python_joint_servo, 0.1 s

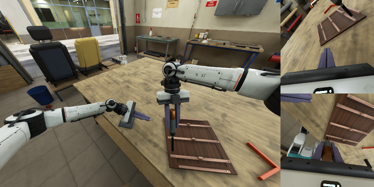R joints 97 11 -103 70 -65 103 43, 433 -83 939, -39 -17 -91, 26 -96 7, 30. L joints 58 42 -83 82 -53 34 -104, 535 40 821, 20 -83 -52, -90 5 -43, 2. Torso joints 354. Base. Camera 155 17 1335, 77 15 -62, 20 -98 0
right.servo_j([1.699, 0.184, -1.800, 1.213, -1.135, 1.792, 0.758])
right.gripper.move(0.030)
left.servo_j([1.013, 0.724, -1.443, 1.428, -0.921, 0.596, -1.809])
left.gripper.move(0.002)
torso.move(0.354)
base.move(0.000, 0.000, 0.000)

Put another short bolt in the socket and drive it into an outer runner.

right.servo_j([1.761, 0.185, -1.764, 1.204, -1.162, 1.766, 0.751])
right.gripper.move(0.000)
left.servo_j([0.855, 0.683, -1.297, 1.388, -0.740, 0.593, -1.870])
left.gripper.move(0.000)
